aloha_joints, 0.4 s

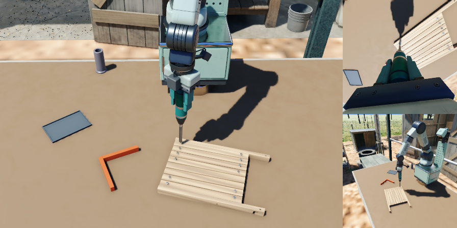R joints -8 26 -14 128 13 28 25, 369 -57 200, 0 0 -100, 65 76 0, 37. Camera 1209 -91 915, -74 0 -67, 1 100 0
[-0.139, 0.451, -0.248, 2.230, 0.227, 0.483, 0.428, 0.39]

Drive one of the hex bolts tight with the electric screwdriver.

[-0.139, 0.458, -0.242, 2.242, 0.233, 0.464, 0.427, 0.00]
